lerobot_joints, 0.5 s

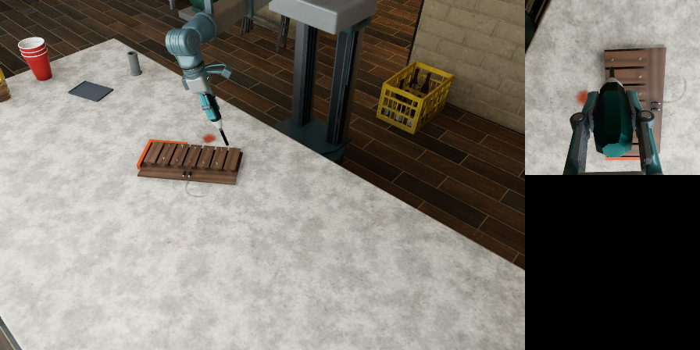R joints -14 89 170 170 14 -96 69, 783 244 182, -18 20 -96, 80 60 -3, 33. Torso joints 685. Base. Camera 1465 1122 936, -52 -51 -68, -70 72 0
{"j1.pos": -14.5, "j2.pos": 89.0, "j3.pos": 170.1, "j4.pos": 170.2, "j5.pos": 13.8, "j6.pos": -96.3, "j7.pos": 68.5, "grip.pos": 35, "t1.pos": 685.0, "forward.pos": 0.0, "left.pos": 0.0, "turn_left.pos": 0.0}

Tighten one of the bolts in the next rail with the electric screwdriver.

{"j1.pos": -19.2, "j2.pos": 90.1, "j3.pos": 149.6, "j4.pos": 149.6, "j5.pos": 0.5, "j6.pos": -89.4, "j7.pos": 72.4, "grip.pos": 16, "t1.pos": 685.1, "forward.pos": 0.0, "left.pos": 0.0, "turn_left.pos": 0.0}
